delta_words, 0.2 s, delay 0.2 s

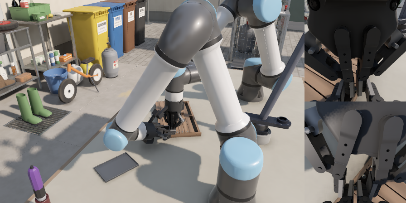R 78 642 956, -3 100 -1, -66 -1 75, 4. L 62 646 945, 78 34 53, 56 1 -83, 32. Camera 1454, -1 47 88, 100 2 0

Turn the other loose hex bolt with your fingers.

R right 6 down 21 away 4 tipaway 1 ccw 1 tipright 1 close 4 L left 2 cw 1 close 32
